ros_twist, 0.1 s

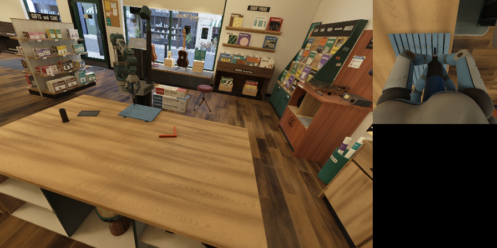R 364 210 175, 0 -1 -100, -72 70 -1, 25, tips 0 -23 156, 23 0 155, 0 22 156, -21 0 156. Base. Camera 1580 959 695, -84 -16 -51, -24 96 10

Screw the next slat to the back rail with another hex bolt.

twist: {linear: {x: 0.002, y: 0.001, z: -0.008}, angular: {x: 0.00, y: 0.00, z: 0.00}}
gripper: {position: 0.011}
thumb: {thumb_x: 0.000, thumb_y: 0.000, thumb_z: 0.000}
index: {index_x: 0.000, index_y: 0.000, index_z: 0.000}
middle: {middle_x: 0.000, middle_y: 0.000, middle_z: 0.000}
ring: {ring_x: 0.000, ring_y: 0.000, ring_z: 0.000}
cmd_vel: {linear: {x: 0.000, y: 0.000}, angular: {z: 0.00}}
